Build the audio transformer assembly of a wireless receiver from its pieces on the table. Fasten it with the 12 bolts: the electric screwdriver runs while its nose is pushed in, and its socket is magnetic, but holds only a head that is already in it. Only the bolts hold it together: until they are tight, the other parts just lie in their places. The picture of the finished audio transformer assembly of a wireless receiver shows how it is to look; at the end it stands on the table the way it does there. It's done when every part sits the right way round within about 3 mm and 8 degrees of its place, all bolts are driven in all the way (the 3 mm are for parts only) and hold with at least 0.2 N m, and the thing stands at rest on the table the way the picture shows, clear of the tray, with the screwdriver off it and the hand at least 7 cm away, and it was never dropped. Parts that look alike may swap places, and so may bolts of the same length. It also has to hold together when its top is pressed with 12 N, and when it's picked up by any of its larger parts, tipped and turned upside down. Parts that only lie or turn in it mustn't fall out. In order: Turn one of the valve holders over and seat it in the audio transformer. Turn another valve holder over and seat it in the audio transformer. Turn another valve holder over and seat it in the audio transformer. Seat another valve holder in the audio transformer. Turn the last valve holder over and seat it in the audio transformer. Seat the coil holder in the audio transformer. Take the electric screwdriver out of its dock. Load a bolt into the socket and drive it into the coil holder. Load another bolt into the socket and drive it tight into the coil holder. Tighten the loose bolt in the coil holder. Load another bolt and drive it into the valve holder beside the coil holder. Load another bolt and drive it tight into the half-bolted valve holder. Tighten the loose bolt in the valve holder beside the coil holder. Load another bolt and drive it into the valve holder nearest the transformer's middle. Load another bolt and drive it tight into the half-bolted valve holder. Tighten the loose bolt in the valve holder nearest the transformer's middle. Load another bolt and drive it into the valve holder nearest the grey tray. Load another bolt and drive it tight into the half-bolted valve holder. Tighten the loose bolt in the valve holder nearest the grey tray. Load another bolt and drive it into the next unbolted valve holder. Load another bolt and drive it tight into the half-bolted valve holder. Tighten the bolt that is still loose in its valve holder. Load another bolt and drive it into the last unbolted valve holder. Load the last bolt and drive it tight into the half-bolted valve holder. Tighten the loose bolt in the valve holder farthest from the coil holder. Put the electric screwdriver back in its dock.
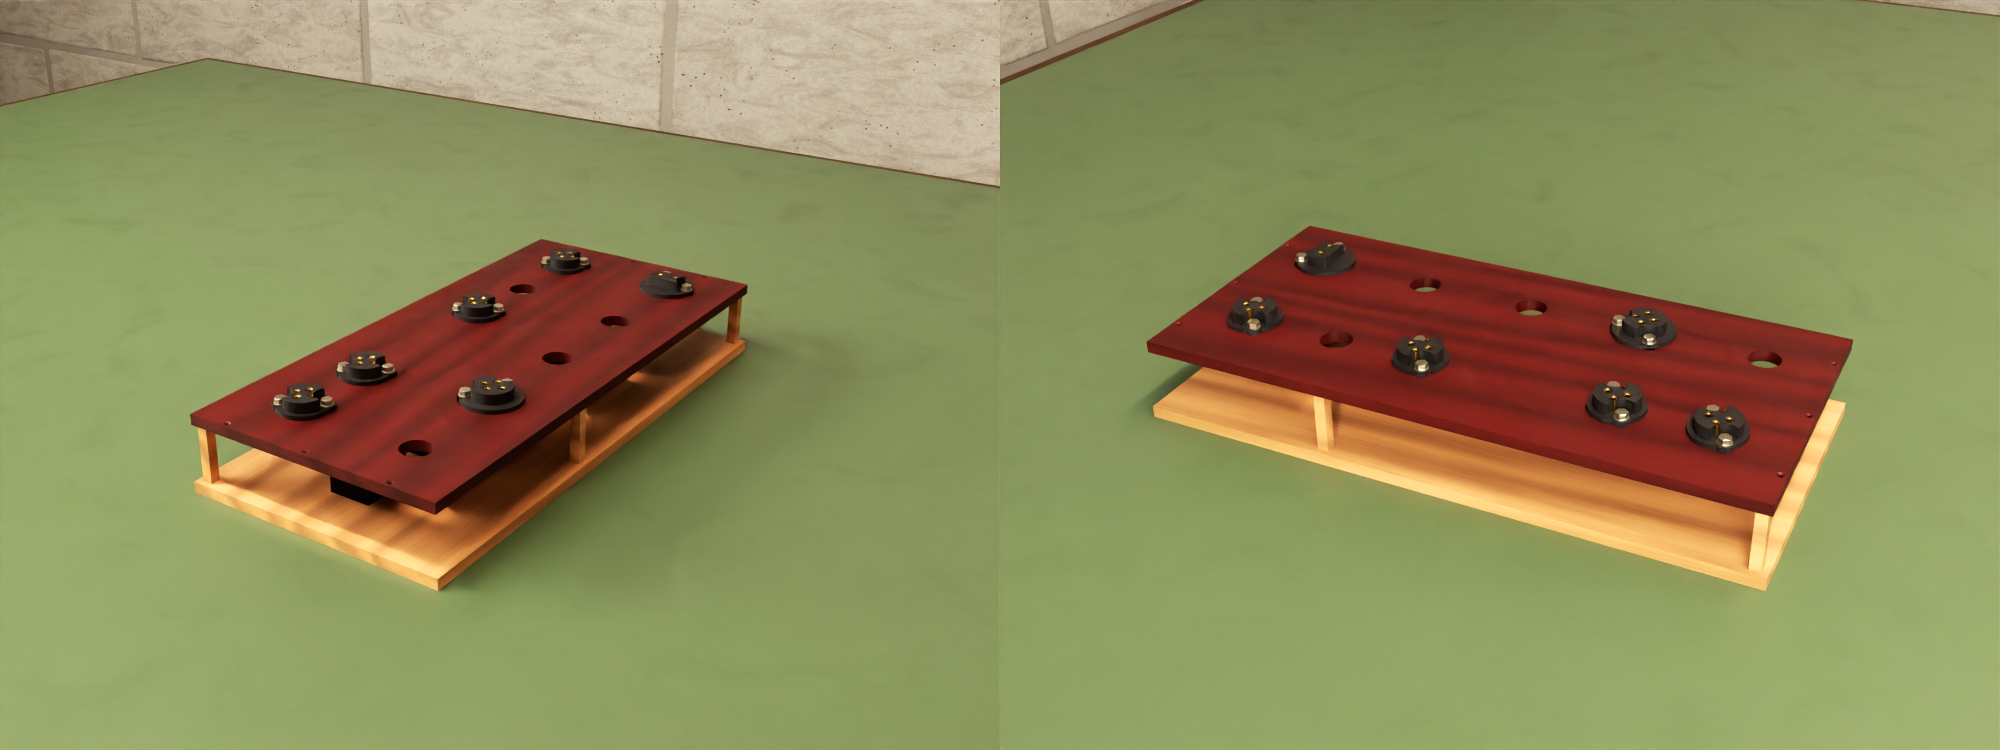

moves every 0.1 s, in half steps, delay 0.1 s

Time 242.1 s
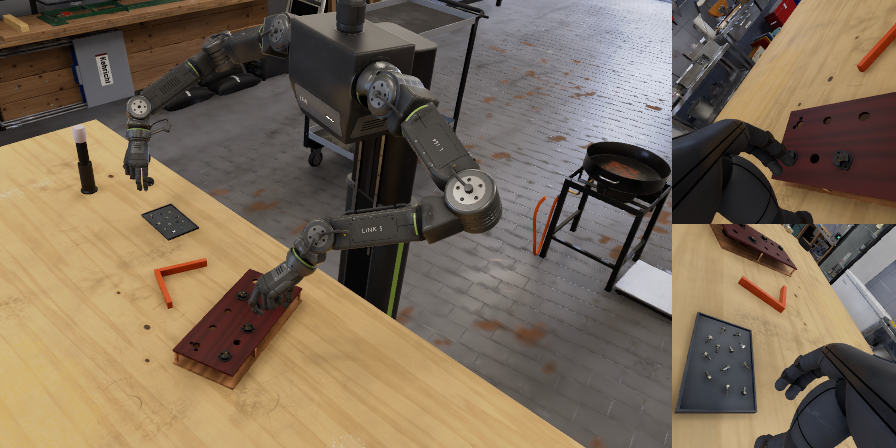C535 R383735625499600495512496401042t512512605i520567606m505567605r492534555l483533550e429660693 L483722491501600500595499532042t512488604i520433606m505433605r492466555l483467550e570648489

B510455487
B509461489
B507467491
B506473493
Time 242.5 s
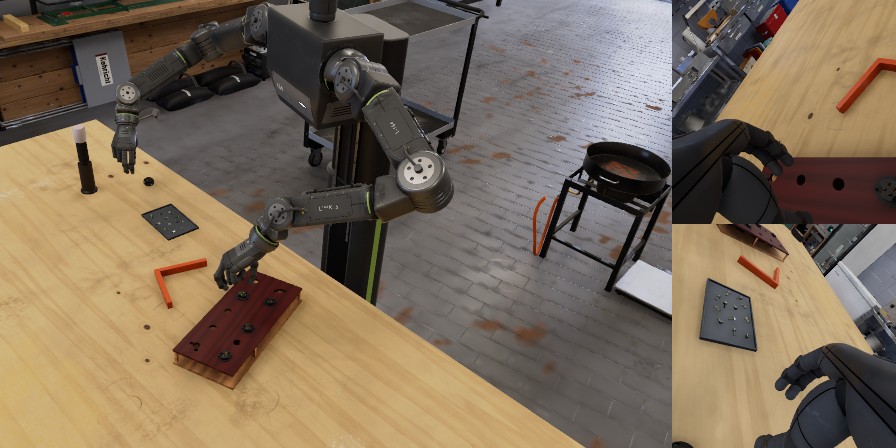C535 R367735649499600495508495400042t512512605i520567606m505567605r492534555l483533550e418660711 L461722510501600500596499528042t512488604i520433606m505433605r492466555l483467550e551648502

B505479494
B503486496
B501493498
hold
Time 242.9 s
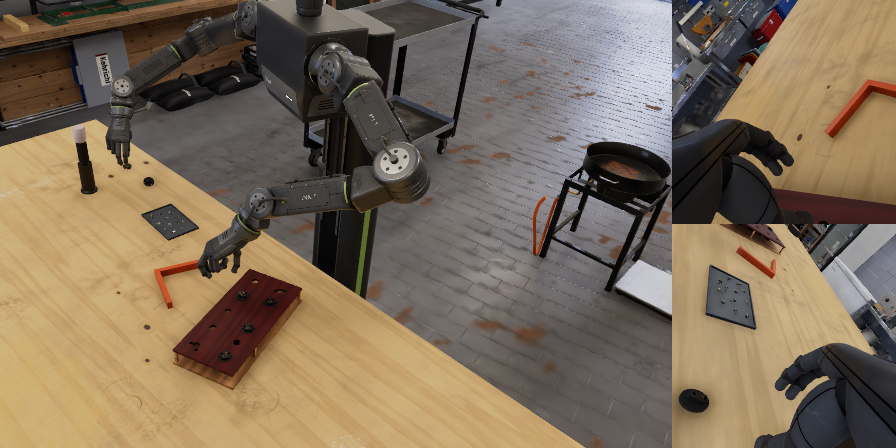C535 R360735659499600495506495400042t512512605i520567606m505567605r492534555l483533550e413660720 L452722519501600500596499526042t512488604i520433606m505433605r492466555l483467550e542648508

hold
hold
hold
hold
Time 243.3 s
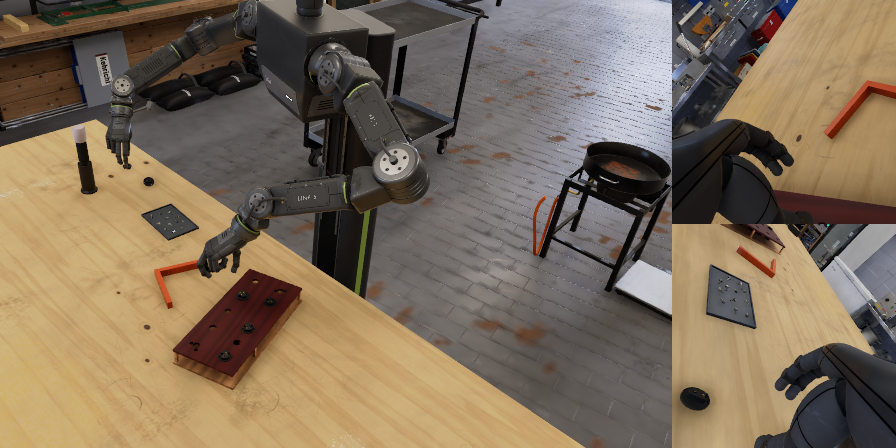C535 R361735659499600496506496400042t512512605i520567606m505567605r492534555l483533550e413660720 L452722518500600500596500526042t512488604i520433606m505433605r492466555l483467550e542648509

hold
hold
hold
hold
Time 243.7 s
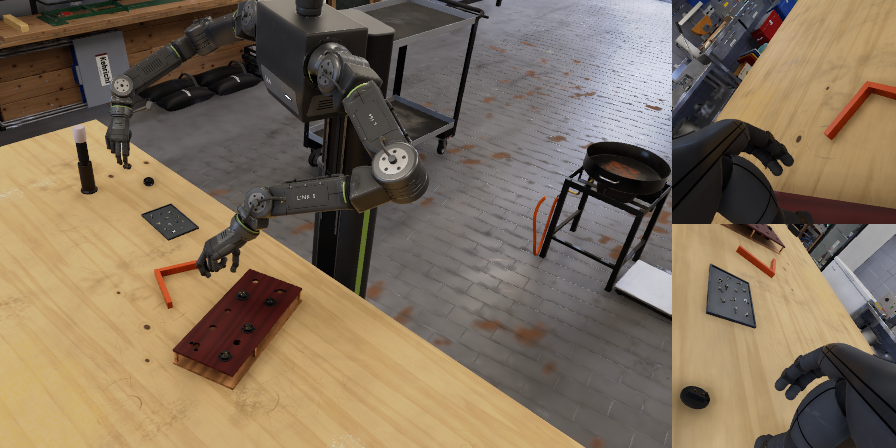C535 R360735659499600495506496400042t512512605i520567606m505567605r492534555l483533550e413660720 L452722519500600500597500526042t512488604i520433606m505433605r492466555l483467550e542648509

hold
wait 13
R499500507500502500500
R495504516500504500500
R489510535502506499500
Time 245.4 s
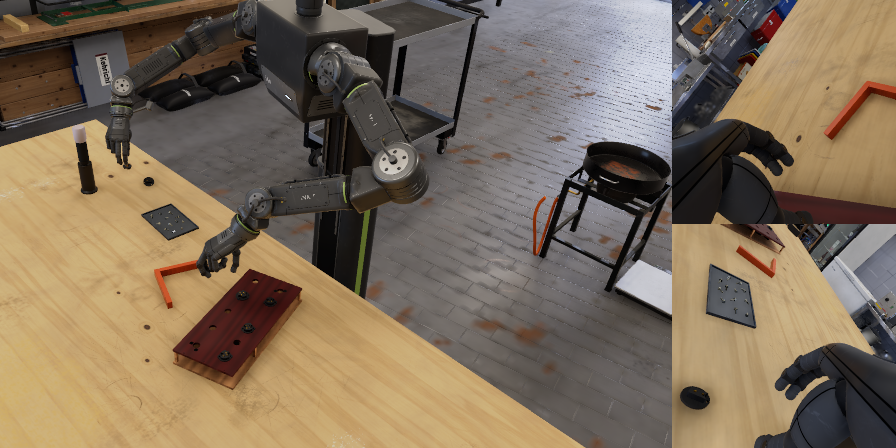C535 R361735659499600496506496400042t512512605i520567606m505567605r492534555l483533550e413660720 L452722519500600500597500526042t512488604i520433606m505433605r492466555l483467550e542648509

R480518557502510499500
R472522573502514499500
R466524583502516499500
R462522584503518501500
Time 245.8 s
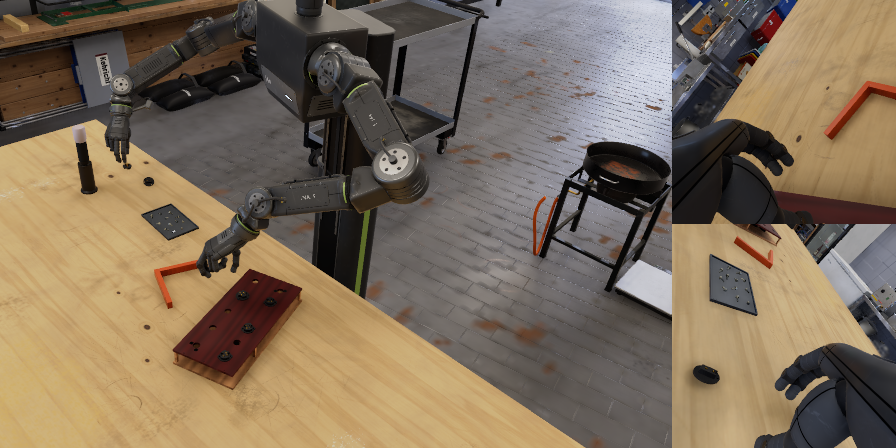C535 R358737665500600496502496400042t512512605i520567606m505567605r492534555l483533550e414661720 L452722519500600500597500526042t512488604i520433606m505433605r492466555l483467550e542648509

R464520584504516500500
R470518574504514500500
R481514555502512499500
R489510535
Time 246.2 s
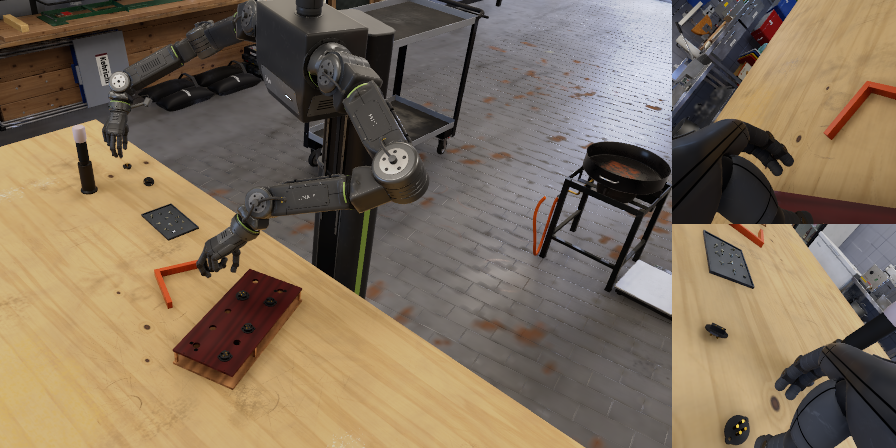C535 R351742681500600497491497400042t512512605i520567606m505567605r492534555l483533550e414663719 L452722519500600500597500526042t512488604i520433606m505433605r492466555l483467550e542648509

R496504518503504501500
hold
hold
hold
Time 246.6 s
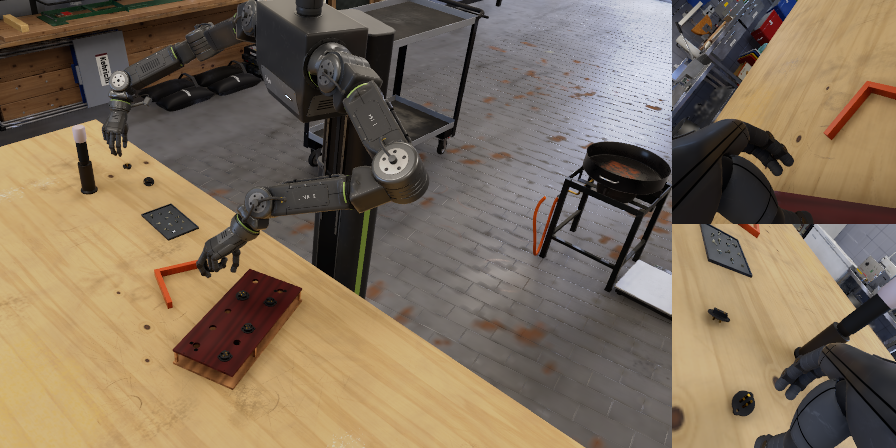C535 R349743685500600498487498401042t512512605i520567606m505567605r492534555l483533550e413664718 L452722519500600500597500526042t512488604i520433606m505433605r492466555l483467550e542648509

hold
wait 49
R504504498500498500500
R507512492500494500500
R511520487500490500500
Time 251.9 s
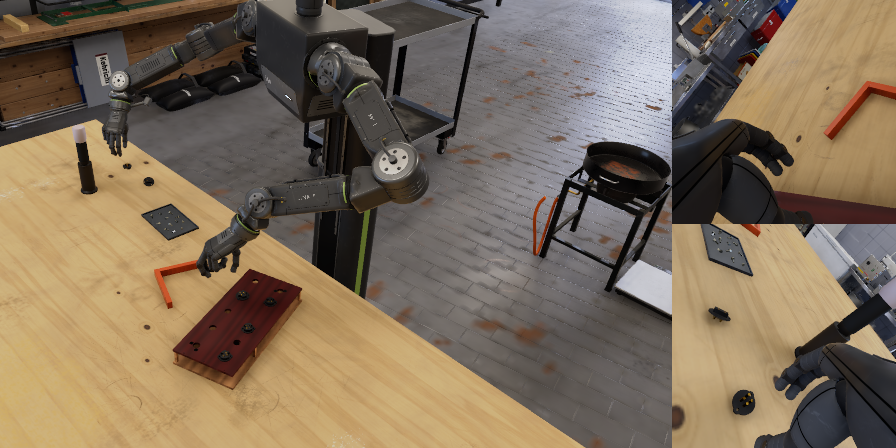C535 R349743685500600499488499401042t512512605i520567606m505567605r492534555l483533550e413664718 L452722519500600500597500526042t512488604i520433606m505433605r492466555l483467550e542648509

R516526483500488500500
R518530482500488500500
R519532484500490500500
R512530489500492500500
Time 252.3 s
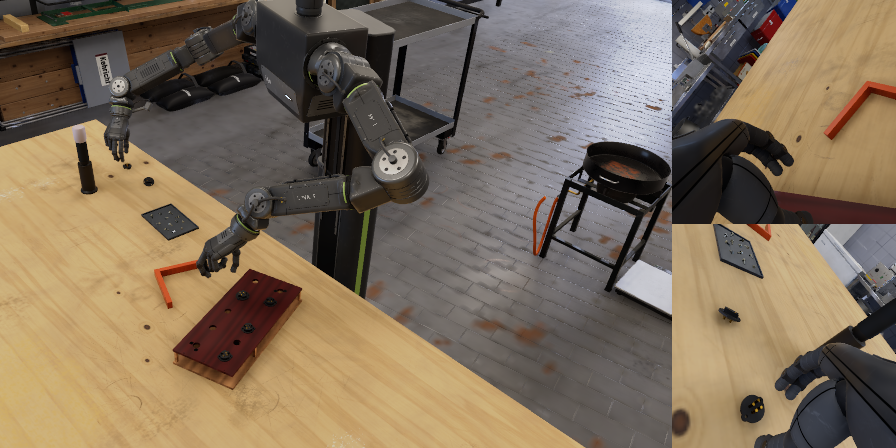C535 R351747683500600499494499400042t512512605i520567606m505567605r492534555l483533550e413667715 L452722519500600500597500526042t512488604i520433606m505433605r492466555l483467550e542648509

R508528494
R505524497
R504522498
R503516501
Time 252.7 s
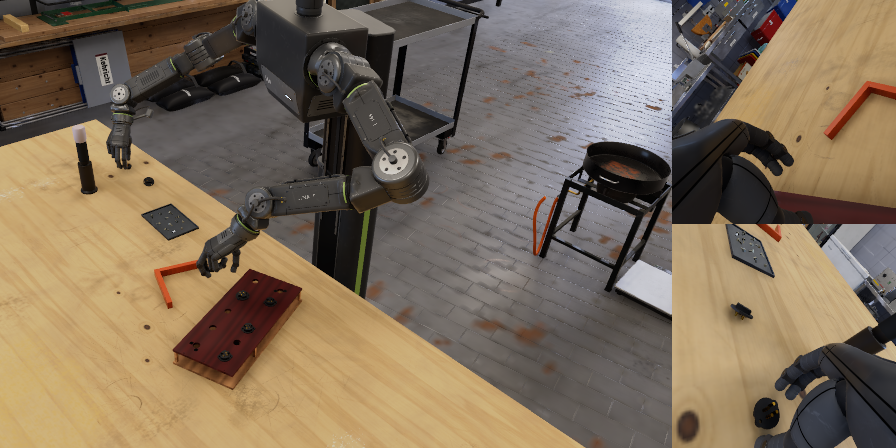C535 R353753681500600498497498400042t512512605i520567606m505567605r492534555l483533550e413670712 L452722519500600500597500526042t512488604i520433606m505433605r492466555l483467550e542648509

R501512502
R501508502
hold
hold
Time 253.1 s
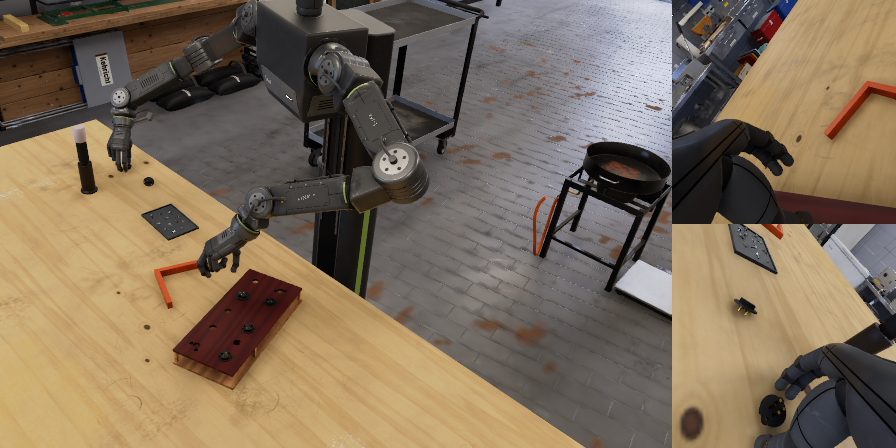C535 R353755681500600499497499400042t513512605i520567606m505567605r492534555l483533550e412672710 L452722519500600500596500526042t512488604i520433606m505433605r492466555l483467550e542648509

Rt500502500i500499500m500499500
Rt500506500i500495500m500495500
hold
R503504501i500494500m500495500
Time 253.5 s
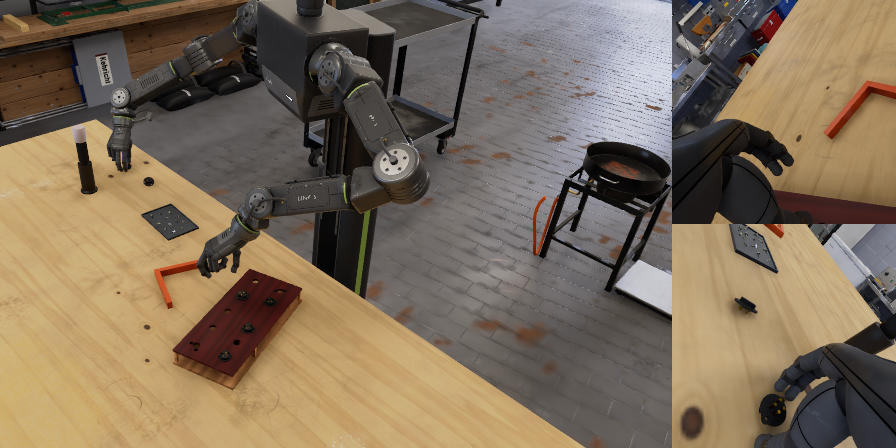C535 R353755681500600499497499400039t513513605i520564606m505564605r492534555l483533550e412672710 L452722519500600500596500526042t512488604i520433606m505433605r492466555l483467550e542648509

Ri500494500m500495500
Rt500505500i500494500m500495500
Rt500506500i500494500m500495500
Ri500493500m500495500
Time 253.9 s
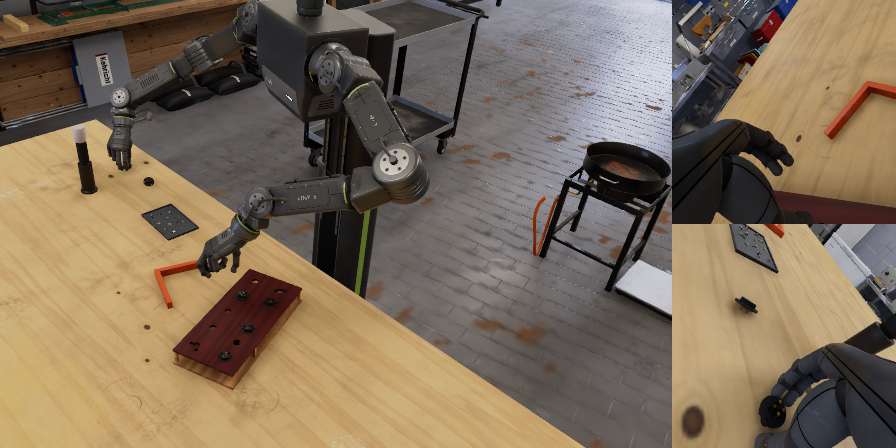C535 R353755681500600499497499400032t513513605i520557606m505558605r492534555l483533550e412672710 L452722519500600500597500526042t512488604i520433606m505433605r492466555l483467550e541648509

Rt500507500i500493500m500495500
Rt500508499i500493499m500495500
Rt500509499i500493499m500495500
Rt500505499i500498499m500495500
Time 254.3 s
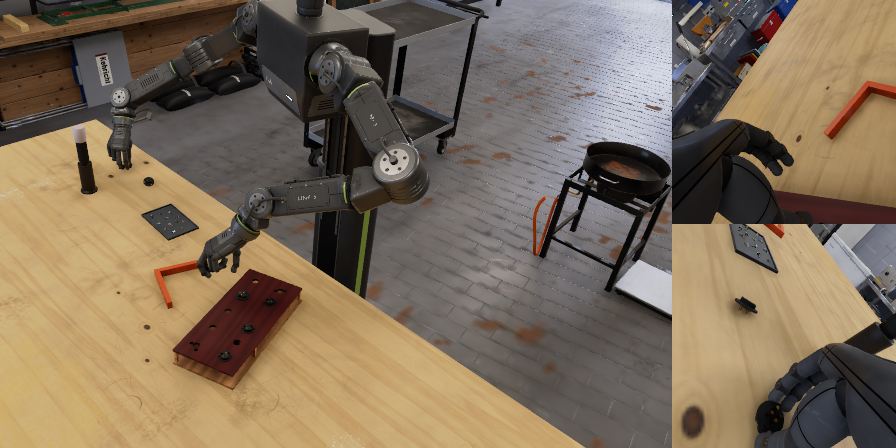C535 R353755681500600499497499400025t513514605i520551606m505552605r492534555l483533550e412672710 L452722519500600500597500526042t512488604i520433606m505433605r492466555l483467550e541648509

Rm500495500
Rm500495500
Rt500504500m500495500
Rm500494500
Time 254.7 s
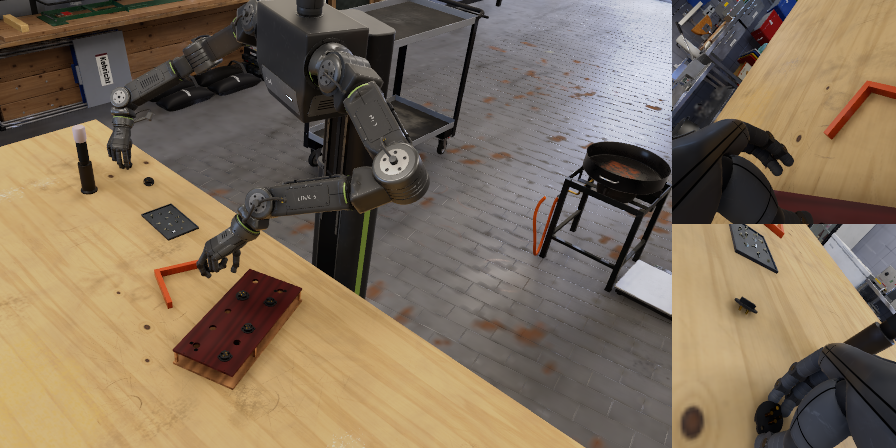C535 R353755681500600499497499400023t513513605i520550605m505547606r492534555l483533550e412672710 L452722518500600500596500526042t512488604i520433606m505433605r492466555l483467550e541648509

Rt500509499i499498499m500499499
Rt500514498i499496499m500498498r500500498l500500499
Rt501517497i499494498m500496497l500500498
Rm500495497r500500497
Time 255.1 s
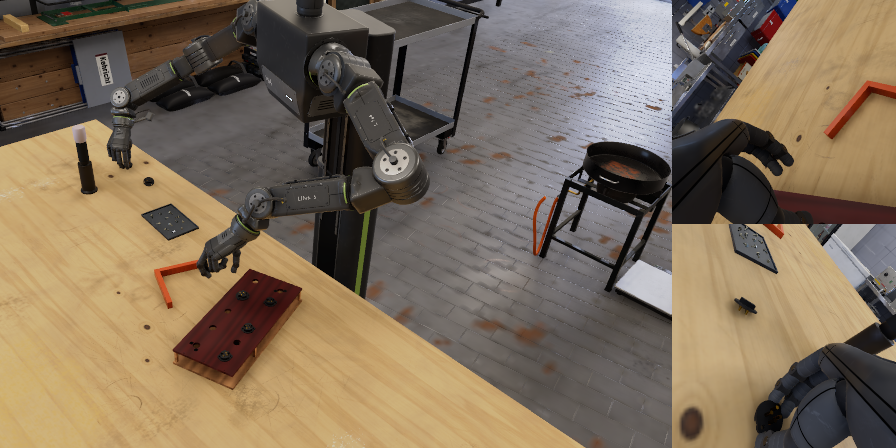C535 R353755681500600499497499400021t513515605i520550605m505546605r492534555l483533549e412672710 L452722518500600500597500526042t512488604i520433606m505433605r492466555l483467550e542648509

Ri499492498m500494497l500500498
Rr500500498l500500498
Rt501515497r500500498
Ri498492497m500498500r500500498l500500498
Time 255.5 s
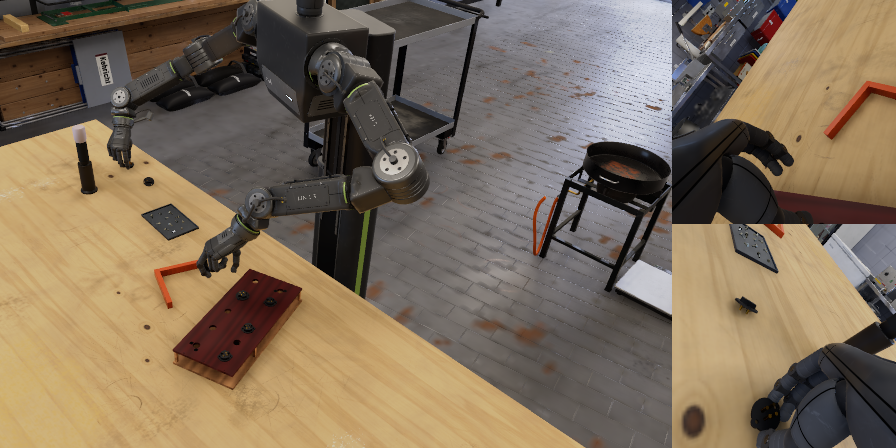C535 R353755681500600499497499400017t513516605i521549606m505542603r492534552l482533547e412672710 L452722519500600500597500526042t512488604i520433606m505433605r492466555l483467550e541648509

Ri498494498m500499500r500500498
R503500501t501509498i499496499m500499500r500500498l500501498
R503496501t500502500m500499500r500500498
R501498502r500501498
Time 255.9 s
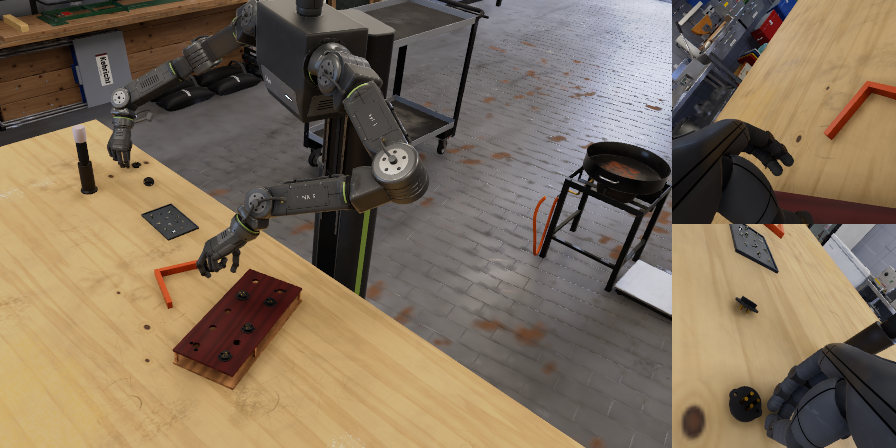C535 R353755681500600499497499400000t514530602i519543604m505540603r492534549l482534544e412672710 L452722519500600500596500526042t512488604i520433606m505433605r492466555l483467550e542648509

Rl500501499
Rt500501500i500499500m500498500
R502500499r500501500
Ri500498500
Rt500500501m500500501
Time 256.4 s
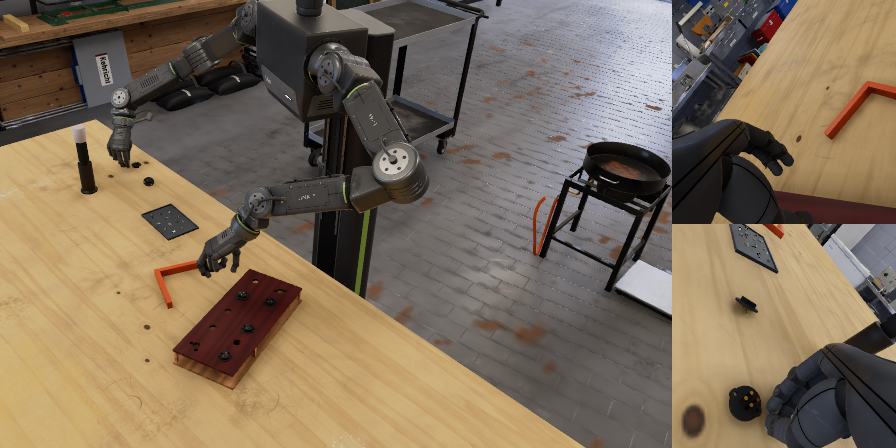C535 R353755681500600499497499400000t513529602i519541604m505538603r492536548l482535543e412672710 L452722519500600500596500526042t512488604i520433606m505433605r492466555l483467550e542648509

Rt500499501i500500501m500501501r500500501l500500501
Rl500499502
Rt500500501i500499500r500499501
Rr500499501
Ri501500500m500501500
Rt500495501i501507502m500508502r500500502l500500501
Rt500487501i501518502m500520502r500500502l500500502
Rt499483501i501523501m500524501r500498503l500500503
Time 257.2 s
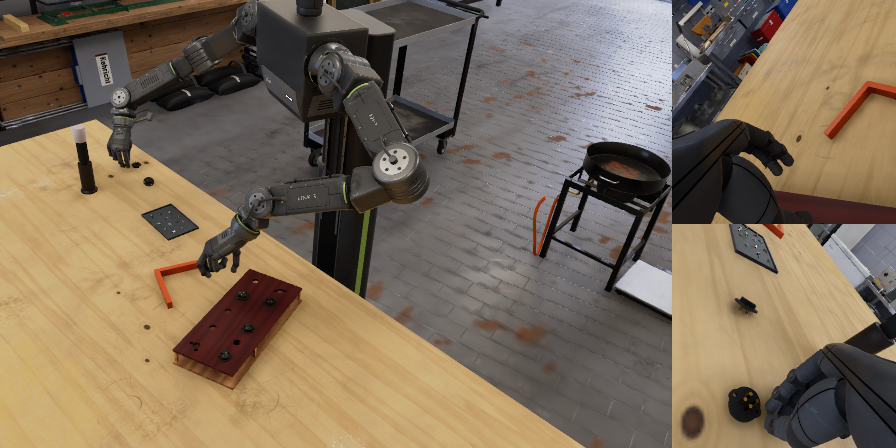C535 R353755681500600499497499400000t513530604i520542605m505541605r492535550l482534545e412672710 L452722519500600500597500526042t512488604i520433606m505433605r492466555l483467550e542648509

Rt499483501i500522500m500521500r500498503
Rt499486500i500518499m500517499r500500504l500499503
Rt500488500i499509499
Rt500489500i500501500m500502500
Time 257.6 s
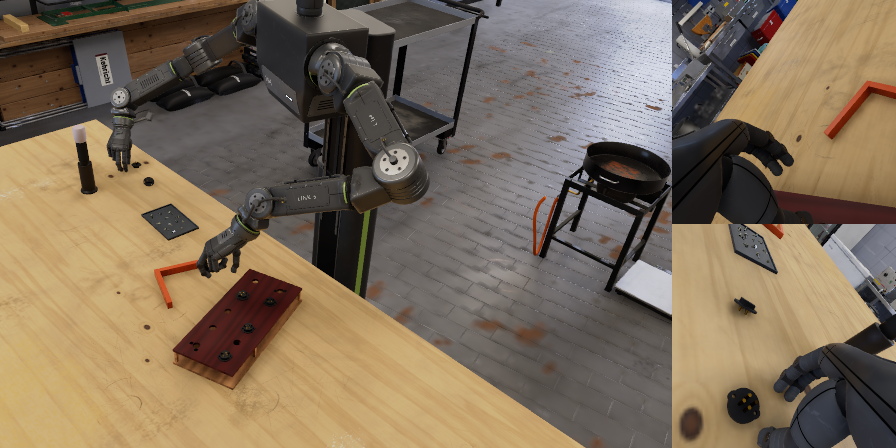C535 R353755681500600499497499400037t513517604i520566605m505566605r492533554l482534549e412672710 L452722518500600500596500526042t512488604i520433606m505433605r492466555l483467550e542648509

R502502504t500491499m500497500
Ri500497500
R502500504m500498500
R503494501t500499500
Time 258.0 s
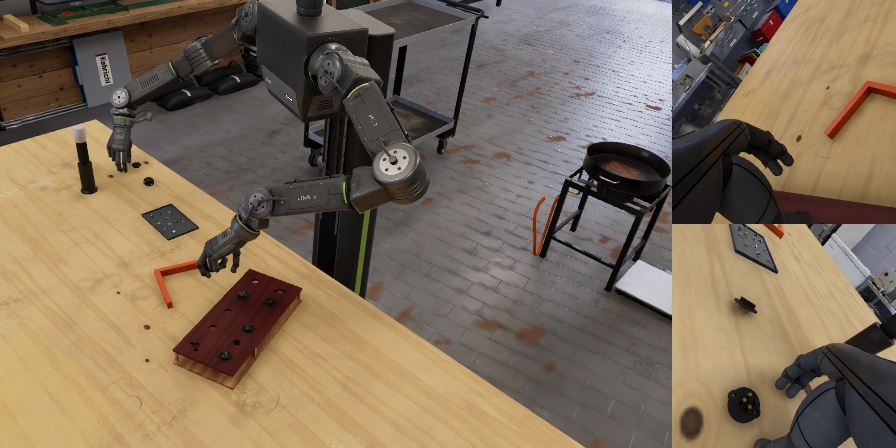C535 R353755681500600499497499400047t513508604i520568605m505568605r492534556l482533550e412672710 L452722519500600500596500526042t512488604i520433606m505433605r492466555l483467550e542648509

R504488498t500507501i500498500m500498500r500500498l501500499
R503480496t500508501l501500498
R503476496t500507501i500498500r500500497
R501474497t500505500i500498500m500498500l500500498
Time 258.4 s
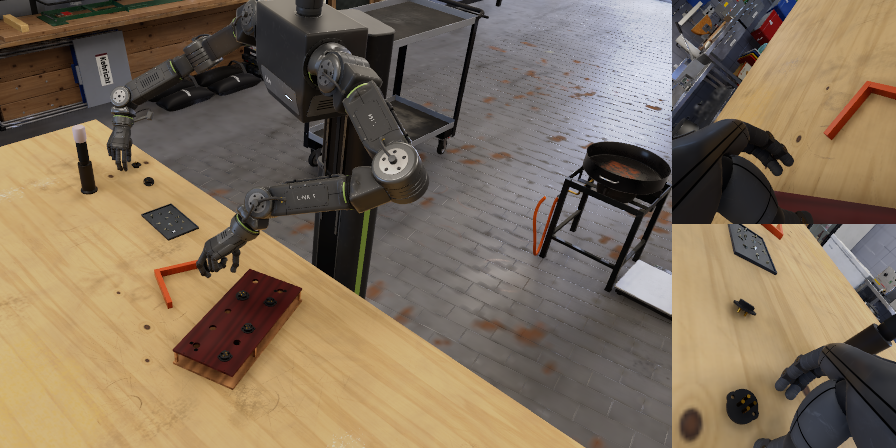C535 R353753681500600499497499400043t513511604i520566605m505566605r492534554l482533549e413671712 L452722519500600500597500526042t512488604i520433606m505433605r492466555l483467550e542648509

R500474500t500499500i500501500m500501500r500500502l500500502
R495474507r500500502l500500502
R489476514
R488476520r500500501
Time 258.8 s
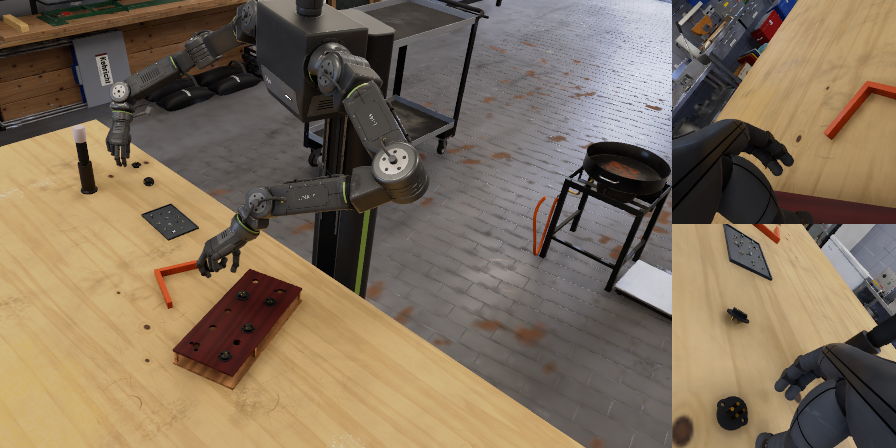C535 R353749681500600499497499400040t513513604i520566605m505566605r492534555l482533549e413669714 L452722519500600500597500526042t512488604i520433606m505433605r492466555l483467550e542648509

R491480518
R495488512
R498494505
hold
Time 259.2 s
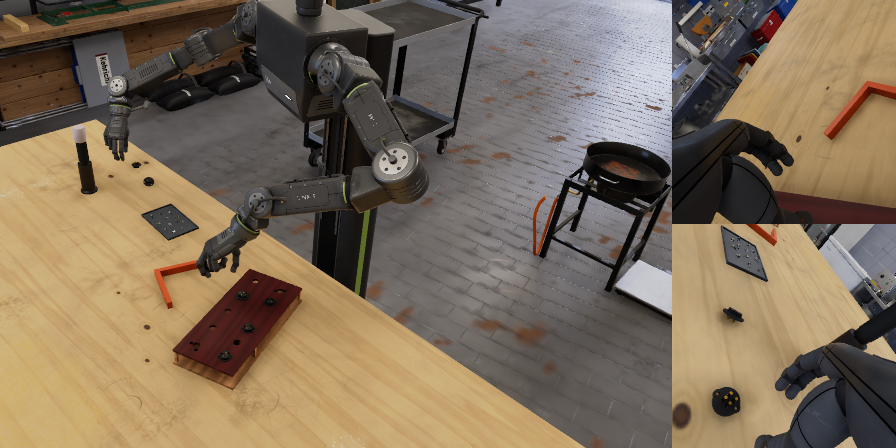C535 R351746684500600499497499400042t512512604i520566605m505567605r492534556l482533550e412667715 L452722519500600500597500526042t512488604i520433606m505433605r492466555l483467550e542648509

hold
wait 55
R504498500502502499500
R508496498504506495500
R514496497507512492500
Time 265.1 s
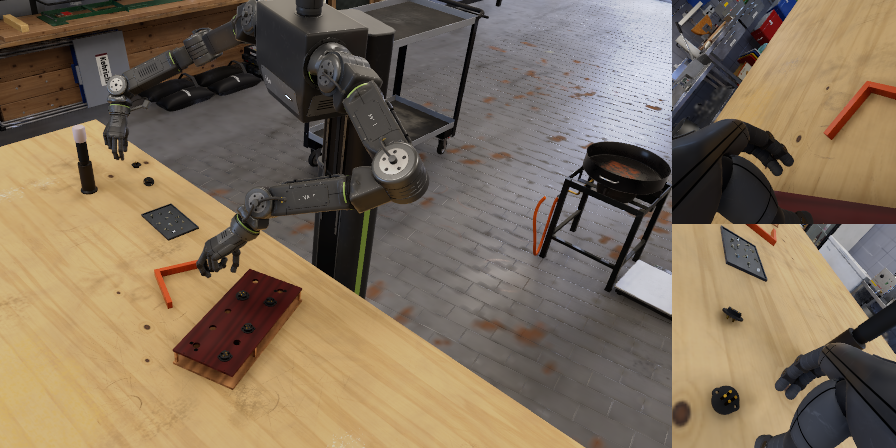C535 R350746684500600499497499400042t512512604i520566605m505567605r492534556l482533550e412667715 L452722519500600500597500526042t512488604i520433606m505433605r492466555l483467550e542648509

R520494494511520487500
R522492495516528483500
R526490493518534482500
R524488494517538485500
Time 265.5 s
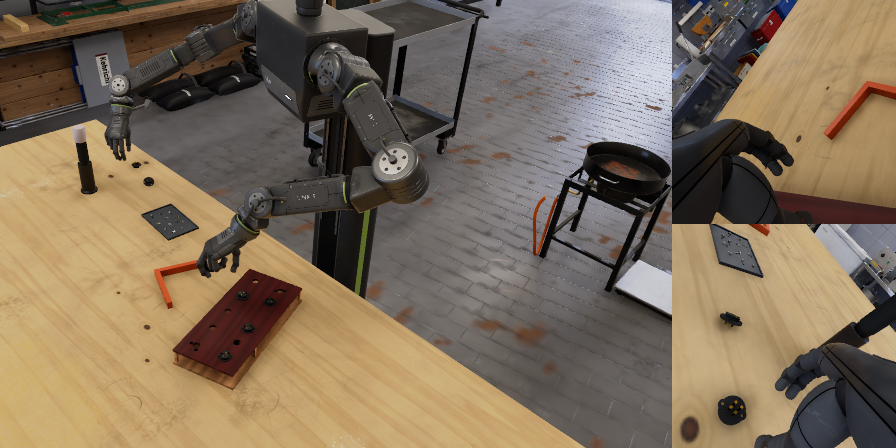C535 R353745683507600505487506401042t512512604i520566605m505567605r492534556l482533550e413665718 L452722519500600500597500526042t512488604i520433606m505433605r492466555l483467550e542648509

R522486495516540487500
R523486497514542493500
R521488498512542496500
R518492500509544500500
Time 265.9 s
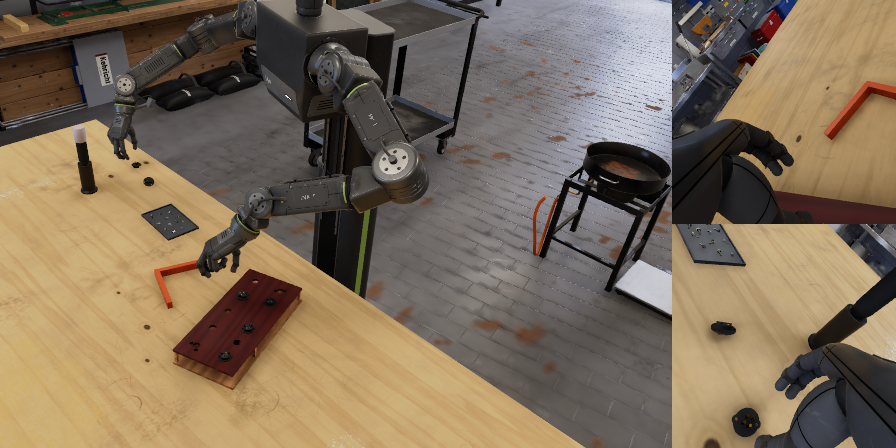C535 R357744683516598511469516406042t512512604i520566605m505567605r492534556l482533550e414659722 L452722519500600500597500526042t512488604i520433606m505433605r492466555l483467550e542648509

R516496501508544503500
R513496504506546504500
R512496505504546507500
R510496506501546511500
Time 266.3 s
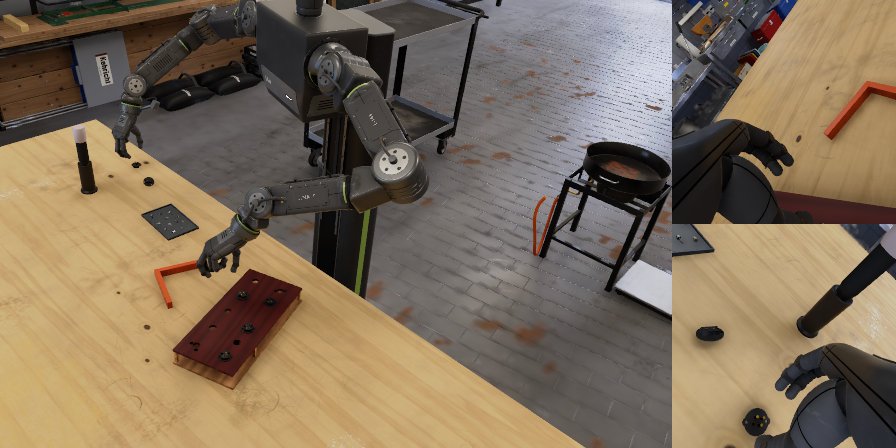C535 R360743683519597513443522421042t512512604i520566605m505567605r492534556l482533550e416653727 L452722519500600500597500526042t512488604i520433606m505433605r492466555l483467550e542648509

R511494508499544512500
R509494509497544513500
R509496509498542514500
R508500512497542515500
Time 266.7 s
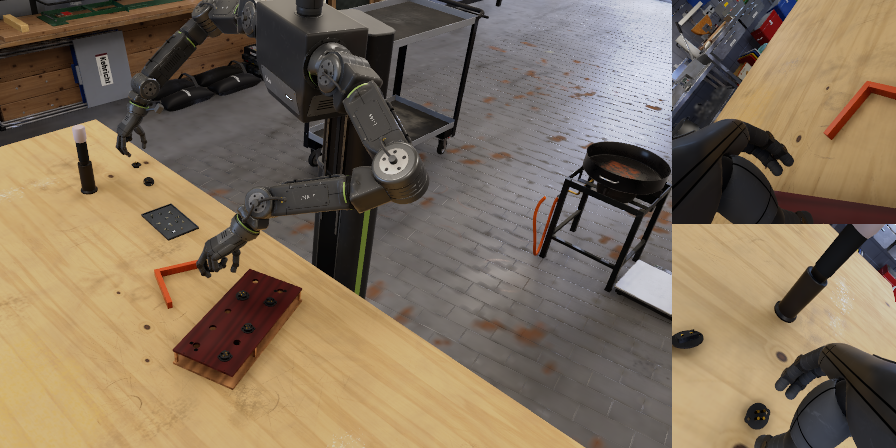C535 R361742684516598509423518439042t512512604i520566605m505567605r492534556l482533550e417648730 L452722519500600500597500526042t512488604i520433606m505433605r492466555l483467550e542648509

R506506512496542518500
R507512514494542519500
R507516514492540520500e518516509
R506516512494534519500
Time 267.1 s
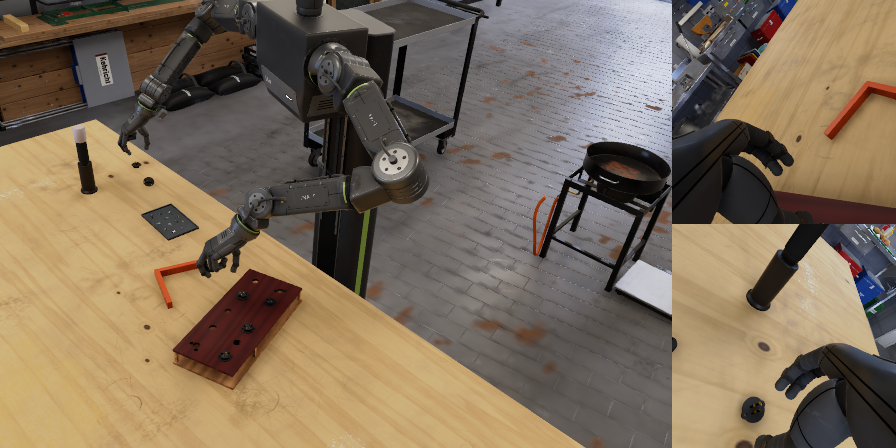C535 R362743686508600504409509459042t512512604i520566605m505567605r492534556l482533550e420647731 L452722519500600500596500526042t512488604i520433606m505433605r492466555l483467550e542648509

R503512510495526516500
R503508505497516511500
hold
R501500502499504503500
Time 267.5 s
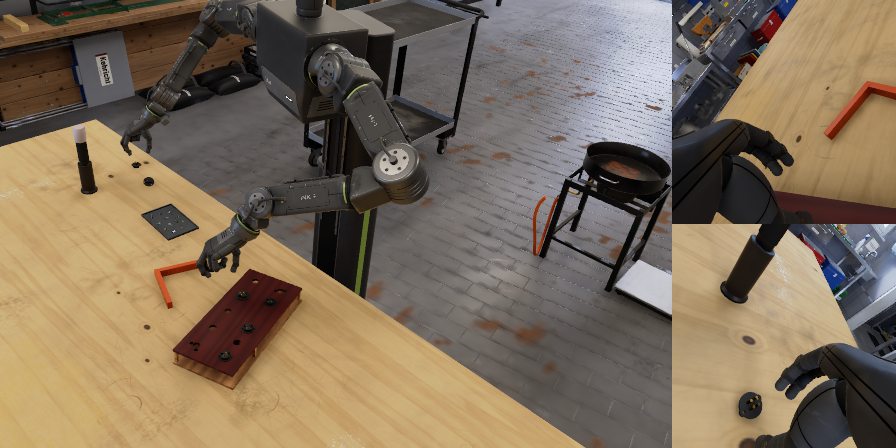C535 R362746688500600500403500475042t512512604i520566605m505567605r492534556l482533550e422650733 L452722519500600500597500526042t512488604i520433606m505433605r492466555l483467550e542648509

hold
hold
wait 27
R501502497
R496508493
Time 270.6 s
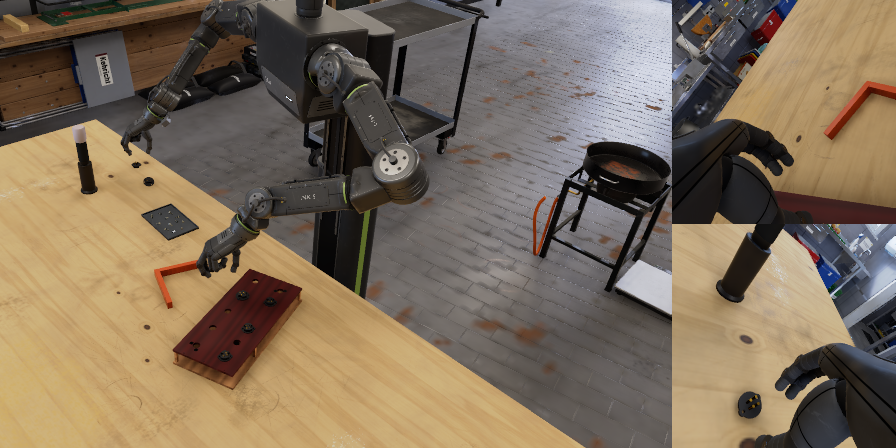C535 R362746688499600500403499476042t512512604i520566605m505567605r492534556l482533550e423650733 L452722519500600500597500526042t512488604i520433606m505433605r492466555l483467550e542648509

R493516486500502500500
R491524482
R491526482
R495528487
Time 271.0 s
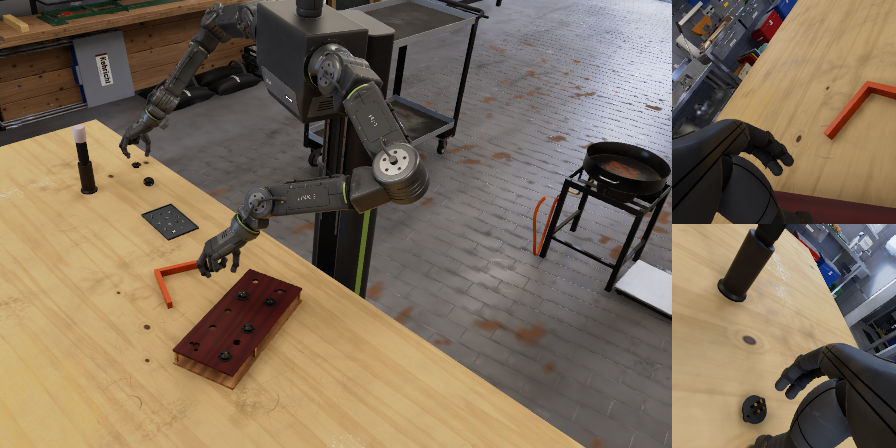C535 R361748686499600500403499477042t512512604i520566605m505567605r492534556l482533550e423654731 L452722519500600500596500526042t512488604i520433606m505433605r492466555l483467550e542648509

R500524491
R501520497
R502516499
R501512502
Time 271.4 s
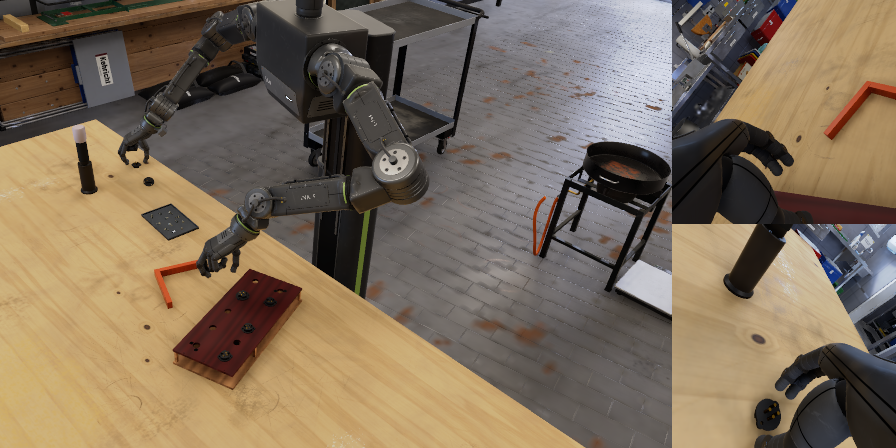C535 R360753684499600500403499477042t512512604i520566605m505567605r492534556l482533550e424659729 L452722519500600500597500526042t512488604i520433606m505433605r492466555l483467550e542648509

R503510501
hold
hold
Rt500501500i500499500m500499500
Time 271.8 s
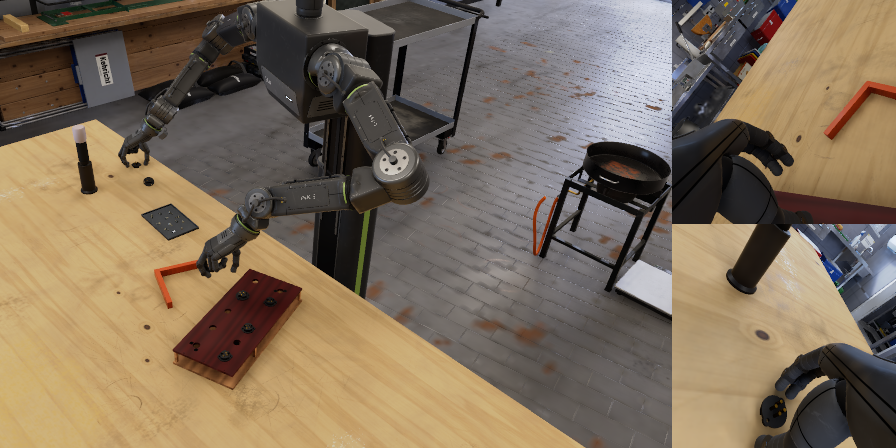C535 R360755685499600500403499477042t512512604i520566605m505567605r492534556l482533550e424661729 L452722519500600500596500526042t512488604i520433606m505433605r492466555l483467550e542648509

Rt500505500i500495500m500496500
hold
Rt500505500i500496500m500496500
Rt500505500i500496500m500496500
Ri500496500m500496500
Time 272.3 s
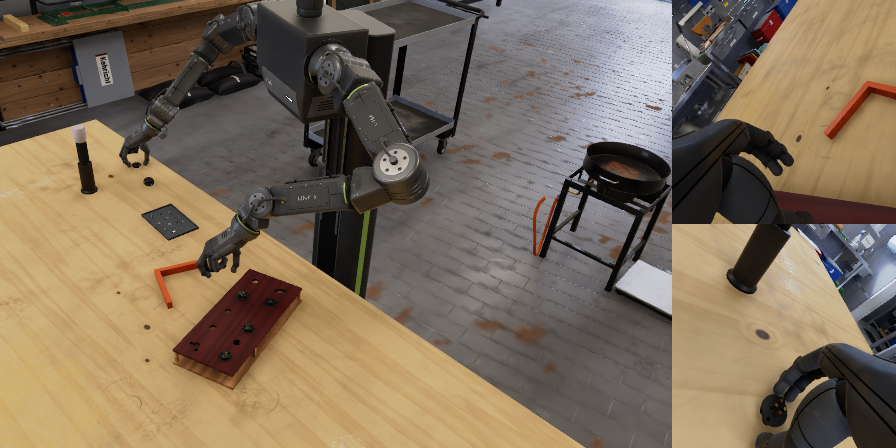C535 R360755685499600500403499477035t512514604i520562605m505563605r492534556l482533550e424661729 L452722519500600500597500526042t512488604i520433606m505433605r492466555l483467550e542648509

Rt500505500i500496500m500496500
Rt500505500i500496500m500496500
Rt500506500i500496500m500496500
Rt500506499i500496500m500496500
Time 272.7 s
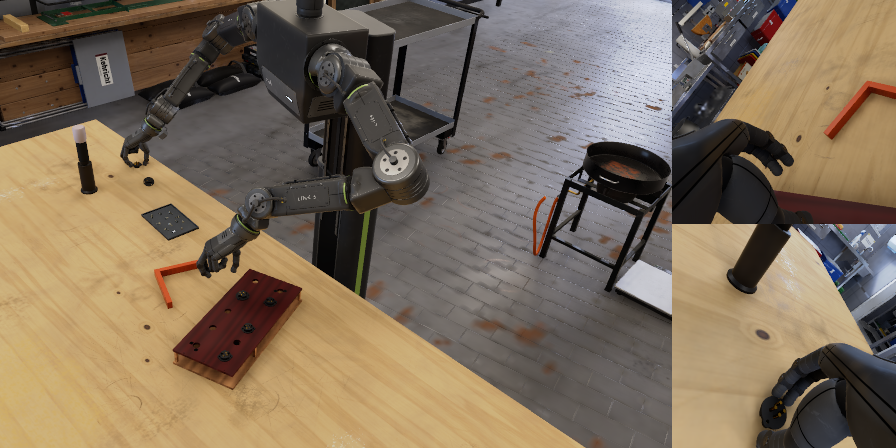C535 R360755685499600500403499477030t512516605i520558605m505559605r492534556l482533550e424661729 L452722519500600500597500526042t512488604i520433606m505433605r492466555l483467550e542648509

Rt500507499i500496500m500496500
Rt500502499i500501500m500496500
Rt500501500i500501500m500496500
Rt500504500i500498500m500500499
